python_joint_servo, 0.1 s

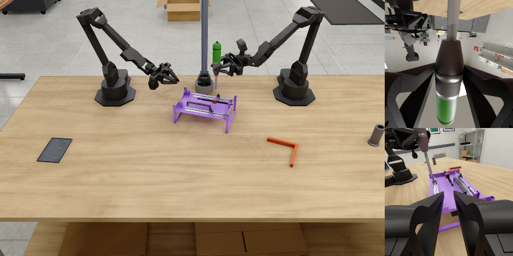R joints 83 -18 157 -146 40 -20, 176 -138 155, 47 85 -24, 87 -49 -4, 15. L joints 71 -8 138 0 -42 0, 206 41 249, 32 -95 4, 95 32 0, 36. Camera 1519 -42 956, -78 -1 -63, -1 100 -1
right.servo_j([1.446, -0.309, 2.743, -2.542, 0.697, -0.342])
right.gripper.move(0.015)
left.servo_j([1.243, -0.132, 2.402, 0.000, -0.741, -0.002])
left.gripper.move(0.036)

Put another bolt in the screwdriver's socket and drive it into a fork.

right.servo_j([1.444, -0.312, 2.746, -2.551, 0.691, -0.340])
left.servo_j([1.240, -0.115, 2.445, 0.007, -0.810, -0.004])
left.gripper.move(0.026)
